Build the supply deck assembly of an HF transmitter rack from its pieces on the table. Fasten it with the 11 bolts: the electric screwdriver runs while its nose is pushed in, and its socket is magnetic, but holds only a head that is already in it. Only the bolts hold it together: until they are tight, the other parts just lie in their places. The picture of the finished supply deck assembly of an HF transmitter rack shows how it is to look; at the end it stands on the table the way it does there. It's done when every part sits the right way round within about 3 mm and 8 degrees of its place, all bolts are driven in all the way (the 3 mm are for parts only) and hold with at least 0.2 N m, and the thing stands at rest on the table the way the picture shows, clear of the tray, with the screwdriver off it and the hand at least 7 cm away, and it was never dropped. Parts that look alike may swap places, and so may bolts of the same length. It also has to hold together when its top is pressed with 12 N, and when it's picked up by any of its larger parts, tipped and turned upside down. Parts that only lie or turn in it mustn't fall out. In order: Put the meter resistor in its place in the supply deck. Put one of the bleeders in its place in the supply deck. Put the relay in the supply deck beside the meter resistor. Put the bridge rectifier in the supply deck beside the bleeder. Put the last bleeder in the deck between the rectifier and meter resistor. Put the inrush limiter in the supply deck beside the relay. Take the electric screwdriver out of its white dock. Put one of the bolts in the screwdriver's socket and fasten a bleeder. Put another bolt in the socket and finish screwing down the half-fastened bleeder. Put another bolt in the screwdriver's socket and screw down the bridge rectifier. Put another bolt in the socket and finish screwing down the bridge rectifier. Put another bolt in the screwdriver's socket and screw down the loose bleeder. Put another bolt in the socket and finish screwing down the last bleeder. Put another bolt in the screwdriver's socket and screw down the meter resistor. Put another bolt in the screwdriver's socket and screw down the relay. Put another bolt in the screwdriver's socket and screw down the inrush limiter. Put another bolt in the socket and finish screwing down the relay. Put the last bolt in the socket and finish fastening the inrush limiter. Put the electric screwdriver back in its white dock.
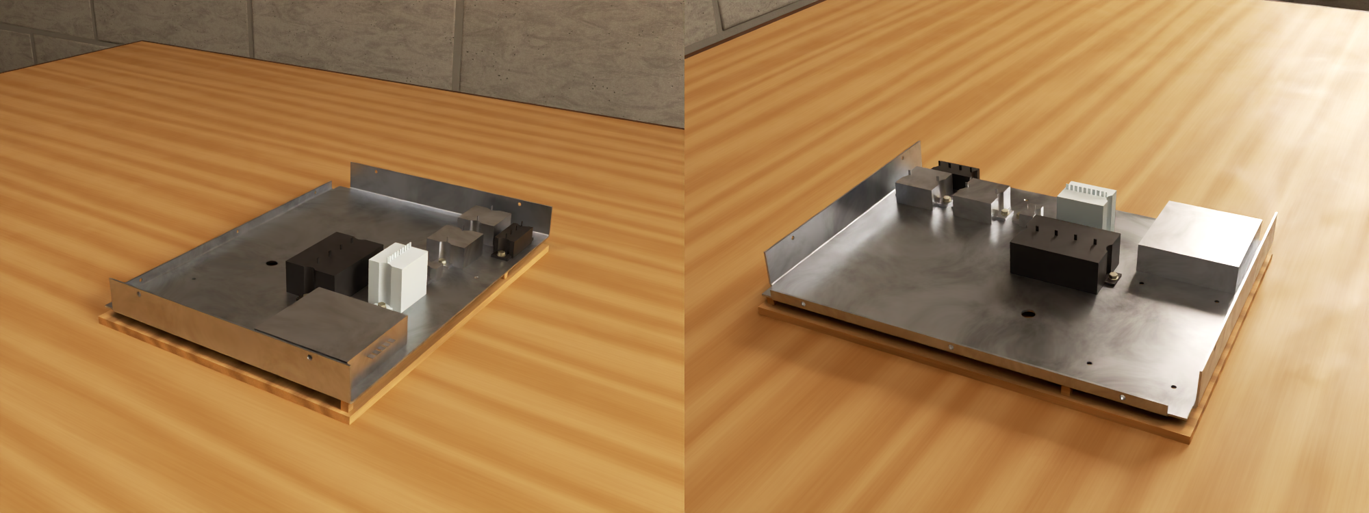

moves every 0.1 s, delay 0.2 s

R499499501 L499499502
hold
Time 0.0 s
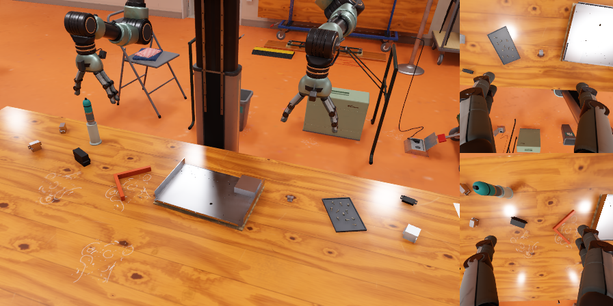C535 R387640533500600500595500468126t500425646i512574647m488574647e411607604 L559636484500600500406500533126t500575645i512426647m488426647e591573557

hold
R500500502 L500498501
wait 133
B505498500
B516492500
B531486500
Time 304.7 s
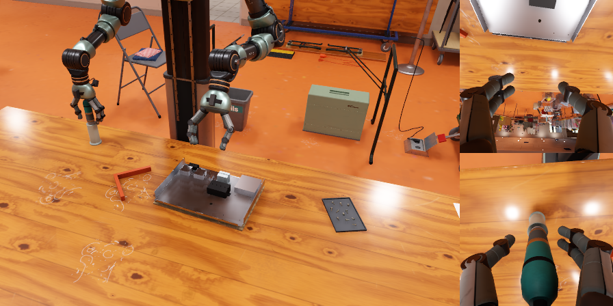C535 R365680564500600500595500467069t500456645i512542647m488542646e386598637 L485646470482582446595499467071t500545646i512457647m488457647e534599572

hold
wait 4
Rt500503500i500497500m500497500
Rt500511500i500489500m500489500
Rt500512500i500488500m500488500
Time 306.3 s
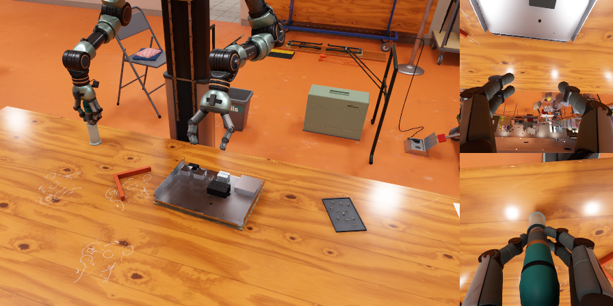C535 R365680563500600499595500467022t500480647i512520648m488518647e386598637 L485646470482582446595499467071t500545646i512457647m488457647e534599572

Rt500525487i500480491m500483492
Rt500526487i500477491m500481492
hold
hold
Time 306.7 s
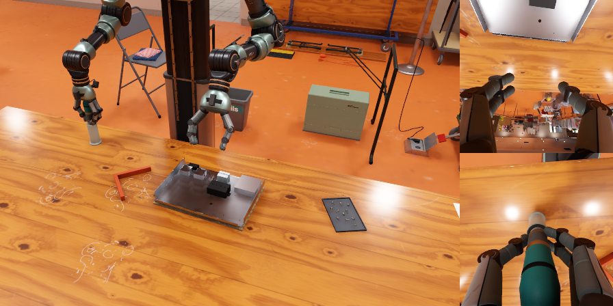C535 R365681563500600499595500467020t500482645i512520646m488517646e386598637 L485646470482582446595499467071t500545646i512457647m488457647e534599572

Rm500482493
hold
R500495501
R500485501
R500474501
R500464501
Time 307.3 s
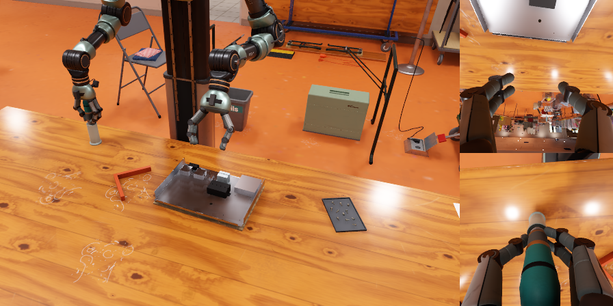C535 R365680564500600499595500467020t500482645i512520646m488517646e386598637 L485646470482582446595499467071t500545646i512457647m488457647e534599572

R501458500501500499500
R501456500
R501462500
R500470500
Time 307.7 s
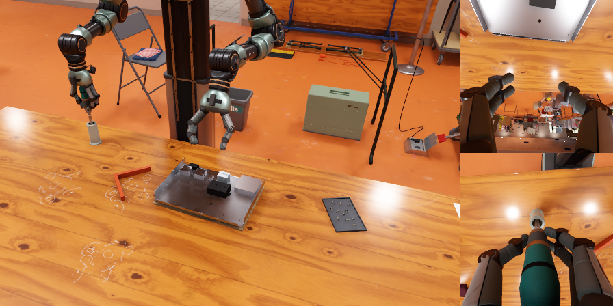C535 R365662563500600500595500468020t500482645i512520646m488517646e380595641 L485646470482582446595499467071t500545646i512457647m488457647e534599572

R500479499
R500489500
hold
hold
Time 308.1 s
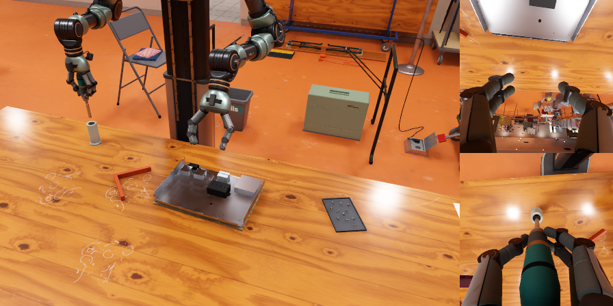C535 R365652563500600500595500468020t500482645i512520646m488517646e376594642 L485646470482582446595499467071t500545646i512457647m488457647e534599572

hold
hold
hold
hold
hold
hold
hold
hold
hold
hold
Rt500525488
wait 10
Ri500477490
hold
hold
hold
hold
B500501500
B499506500
B498514500
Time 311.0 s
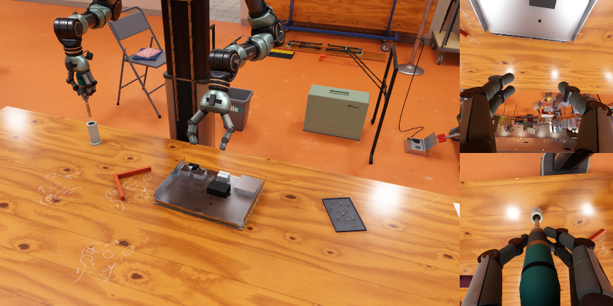C535 R365653563500600500595500468020t500482645i512520646m488517646e376594642 L485646470482582446595499467071t500545646i512457647m488457647e534599572

B496523500
B495532500
B494540500
B493548500
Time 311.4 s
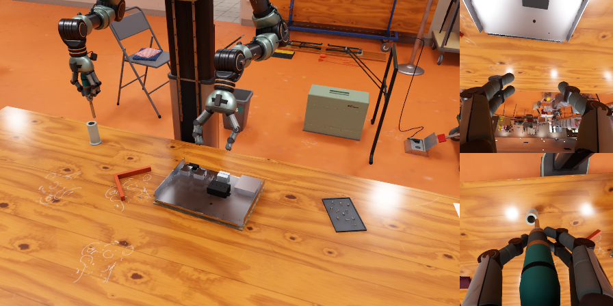C535 R373653562501600500595499468020t500482645i512520646m488517646e385594640 L493646469482582446595499467071t500545646i512457647m488457647e543599570

B491553501
B490559501
L501499501 B490563500
B490566500
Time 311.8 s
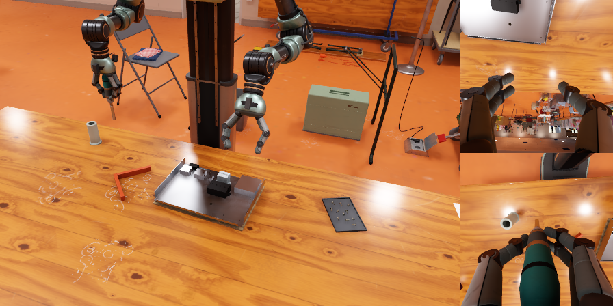C535 R396653557501600500595499468020t500482645i512520646m488517646e407594636 L516646465482582446595499468071t500545646i512457647m488457647e565599566

B489568500
B489571500
R502498500 B489570500
B489569501
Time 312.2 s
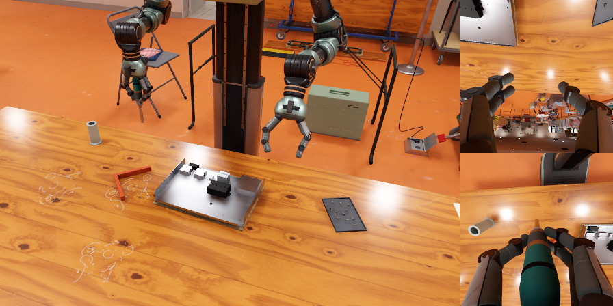C535 R425653552501600500595500468020t500482645i512520646m488517646e436594631 L545646460482582446595499467071t500545646i512457647m488457647e594599561

B489567501
B491562500
B491560500
B492553500
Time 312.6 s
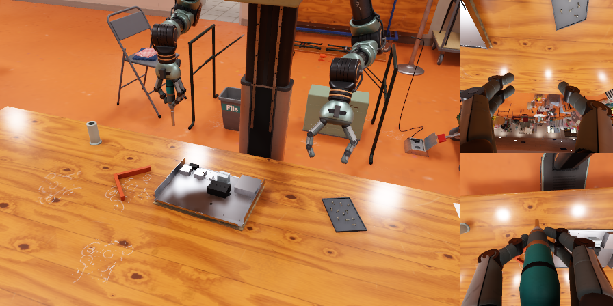C535 R454652547500600500595500468020t500482645i512520646m488517646e465594626 L574646455482582446595500468071t500545646i512457647m488457647e623599556

B492546500
B494540500
B495532501
B496523500
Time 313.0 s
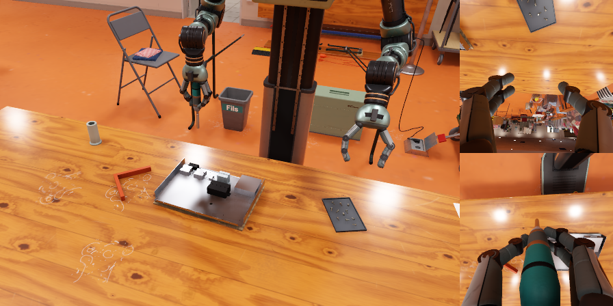C535 R475652543500600500595500468020t500482645i512520646m488517646e485594622 L595646451482582446595500468071t500545646i512457647m488457647e643599552

B497514500
hold
hold
hold
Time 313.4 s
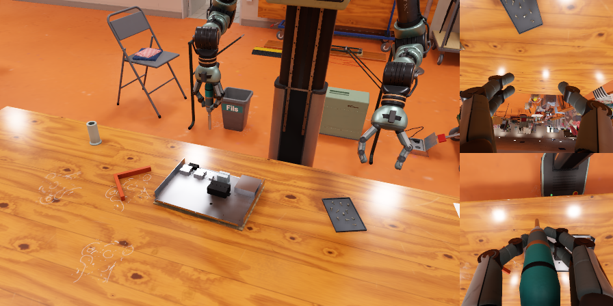C535 R482652542500600500595500468020t500482645i512520646m488517646e492594621 L602646450482582446595500468071t500545646i512457647m488457647e650600552

hold
hold
hold
hold
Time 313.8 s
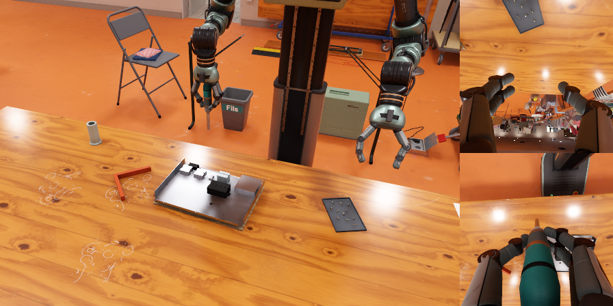C535 R481653542501600500595499468020t500482645i512520646m488517646e492594621 L601646450482582446595499468071t500545646i512457647m488457647e650599551

hold
hold
hold
hold
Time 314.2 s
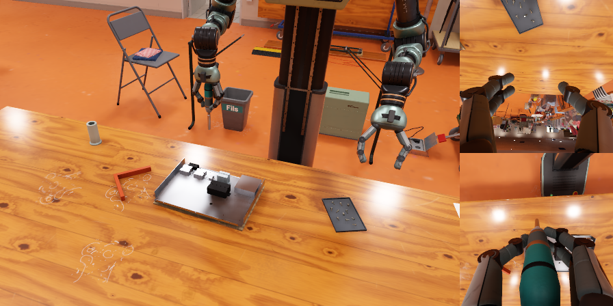C535 R481652542500600500595500468020t500482645i512520646m488517646e492594621 L601646450482582446595499468071t500545646i512457647m488457647e650599551

hold
hold
hold
hold
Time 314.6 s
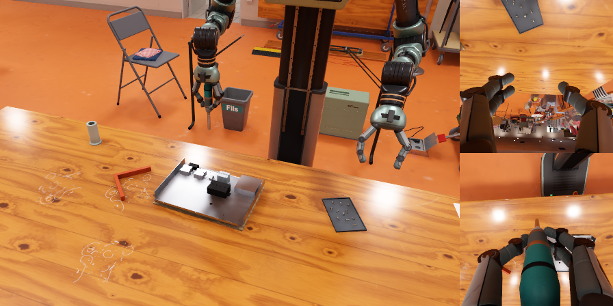C535 R481652542500600500595500468020t500482645i512520646m488517646e492594621 L601646450482582446595499468071t500545646i512457647m488457647e650599551

hold
hold
Ri500476490
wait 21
Ri500476489
hold
hold
hold
hold
hold
hold
hold
hold
hold
hold
hold
hold
hold
hold
hold
hold
hold
hold
Lt500501500i500499500m500499500
Lt500508502i500492501m500492502
Lt500519503i500484502m500482502
Lt500527500i500474500m500478501
Lt500521498i500481499m500479498
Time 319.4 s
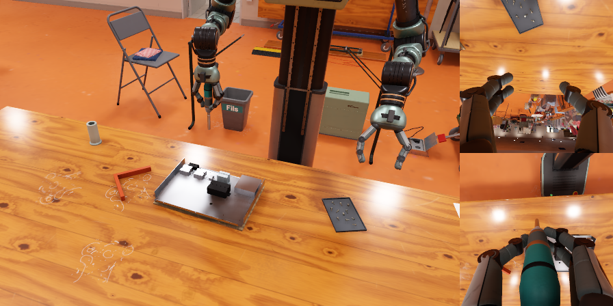C535 R481652542500600500595500468020t500482645i512519646m488517646e492594621 L601646450482582446595499468088t500553648i512449648m488448648e650599551

Li500486498m500486498
Lt500505498
Lt500502499i500496499
hold
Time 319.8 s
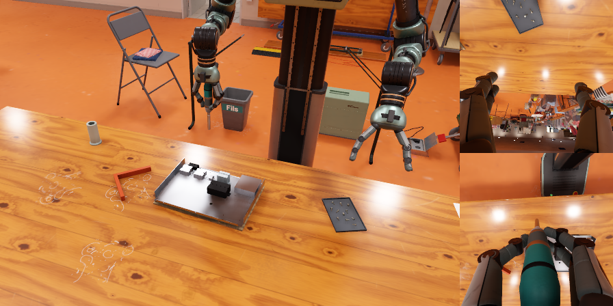C535 R481652542500600500595500468020t500482645i512519646m488517646e492594621 L601646450482582446595499468126t500574646i512427647m488427647e650599551

hold
hold
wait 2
L500500501501499501500t500494500i500505500m500505500
L500504502503494502500t500487500i500512500m500512500
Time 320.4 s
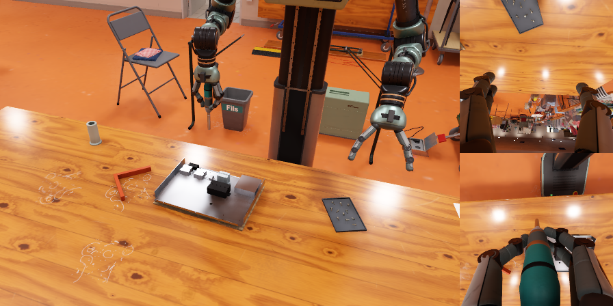C535 R481652542500600500595500468020t500482645i512519646m488517646e492594621 L601646450482582446595499468126t500575645i512426647m488426647e650599551

L500509503505488504500t500488500i500512500m500511500
Rm500483494 L500514505508482507500t500490500i500511500m500510500
L500517506510477509500t500493500i500511500m500510500
L500520506511473510500t500495500i500511500m500511500
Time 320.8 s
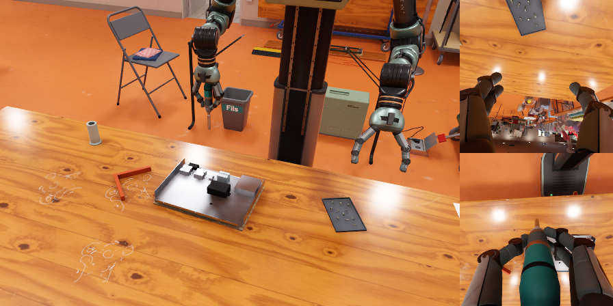C535 R481652542500600500595500468020t500482645i512519646m488517646e492594621 L602650451485585450598507483105t500561645i512440647m488439647e646601552

L500521507512472510500t500495500i500511500m500510500
L501521507511472509500t500494500i500511497m500511499
L501521507511472509500t500493500i500511493m500511495
L501521507511471508500t500492500i500513487m500511490
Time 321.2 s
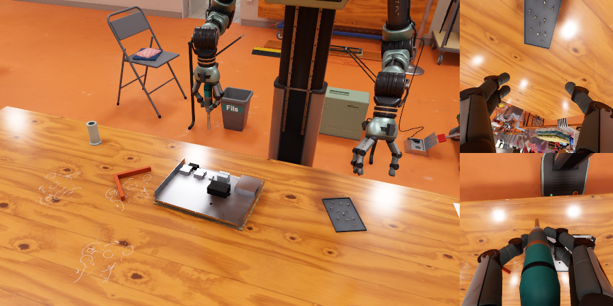C535 R481652542500600500595500468020t500482645i512519646m488517646e492594621 L602659454491591460594520526085t500554646i512453646m488452647e639604551

L501522507511471507500t500491498i500512487m500513485
L501522507511471506500t500491494i500511490m500511488
L501521507510471506500t500491491i500510496m500510493
L501521506510470505500t500490488i500509499m500510498
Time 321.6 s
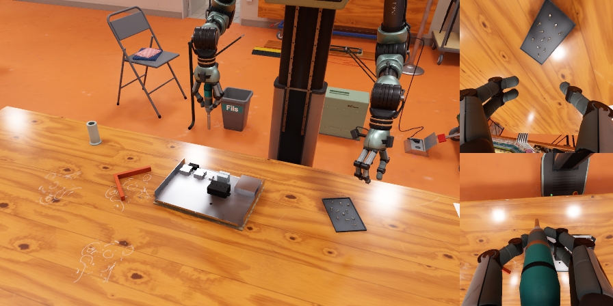C535 R481652542500600500595500468020t500482645i512519646m488517646e492594621 L602669457496596472572522566058t500544644i512470632m488469633e633606547

L501522506510470505500t500489489i500512500m500512500
L500522506510470504500t500491493i500512500m500512500
L501522507510470503500t500493497i500507500m500511500
L501521507510472502500t500495500i500505500m500505500
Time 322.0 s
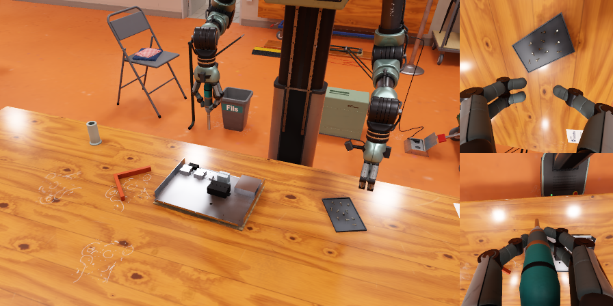C535 R481652542500600500595500468020t500482645i512519646m488517646e492594621 L603679460499599486534514593032t500530630i512482631m488481631e629607542

Rt500525489 L501519506509475501500t500495500i500504500m500504500
L501515504507480500500t500489500
L501509503504487500500t500496499i500502499m500502499
Rt500525488m500483493 L500504502502493500500t500492496i500506497m500507497
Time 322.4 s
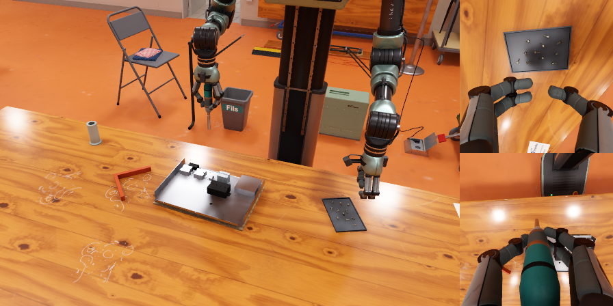C535 R481652542500600500595500468020t500482645i512519646m488517646e492594621 L603687462501600498498502600018t500523630i512488631m488487631e626608537

Lt500489493i500510494m500510494
Lt500487493i500510494m500510494
L501499501t500491497i500506497m500506497
Lt500498501i500500501m500500501
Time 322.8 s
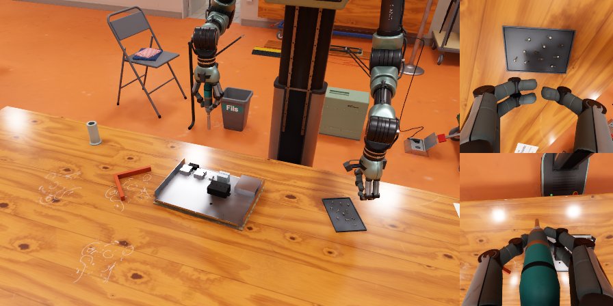C535 R481652542500600500595500468020t500482645i512519646m488517646e492594621 L603688463501600500492500600000t500511624i512496626m488496626e626608536

Lt500504507i500491506m500491506
Li500491505m500491505
hold
Lt500502501
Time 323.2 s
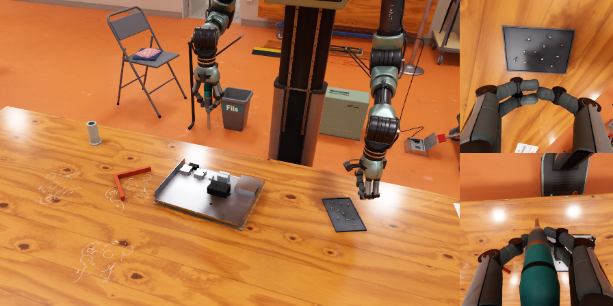C535 R481652542500600500595500468020t500482645i512519646m488517646e492594621 L603688463501600500492500600002t500511628i512492630m488492630e626608536

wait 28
L499500500
L495505498500504500500
L489510494500508500500
L481515490500511500500
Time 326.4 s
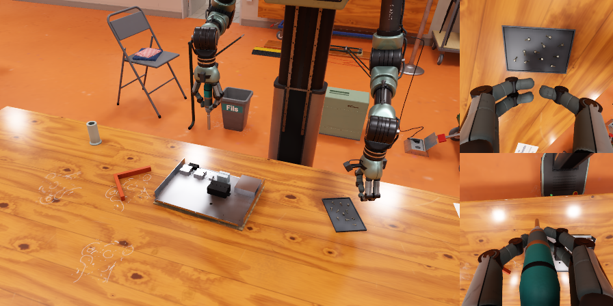C535 R481652542500600500595500468020t500482645i512519646m488517646e492594621 L603688463501600500493500600007t500513630i512489631m488489631e625608535

L477519488500514500500
L476520488500515501500
L478519489499515501500
L483515491499511500500
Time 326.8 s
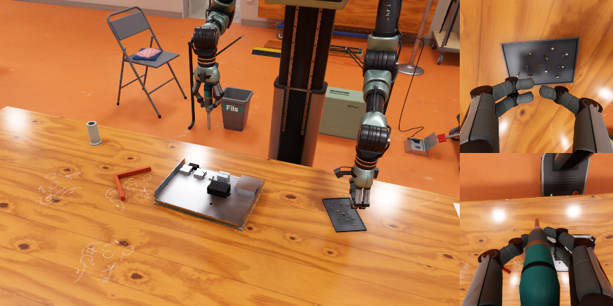C535 R481652542500600500595500468020t500482645i512519646m488517646e492594621 L594696458501600501511499599007t500513630i512489631m488489631e616608527

L487511494500508500500
L495505498500505500500
hold
L500499501
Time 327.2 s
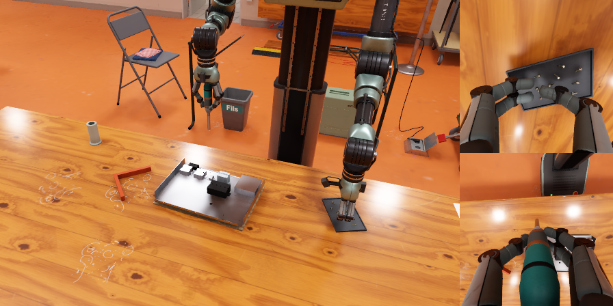C535 R481653542500600500595500468020t500482645i512519646m488517646e492594621 L588702455500600501526499597007t500513630i512489631m488489631e610607521

hold
hold
hold
hold
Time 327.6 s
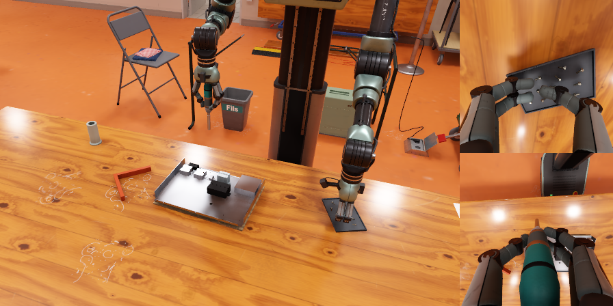C535 R481653542501600500595500468020t500482645i512519646m488517646e492594621 L587702455500600501526499596007t500513630i512489631m488489631e610607521

L501499501
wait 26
L501503501
L501511501499503500500
L502515501499504500500
L501513501
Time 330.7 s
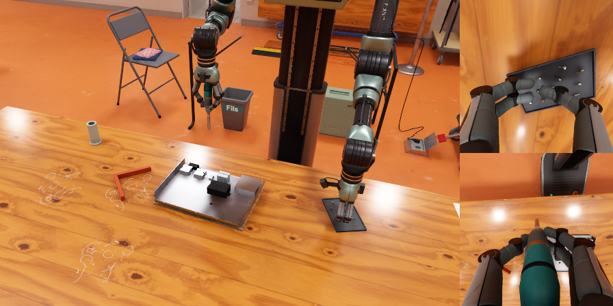C535 R481653542500600500595500468020t500482645i512519646m488517646e492594621 L587703455500600500527499596007t500513630i512489631m488489631e610607520

L501507500
hold
L501500501
hold
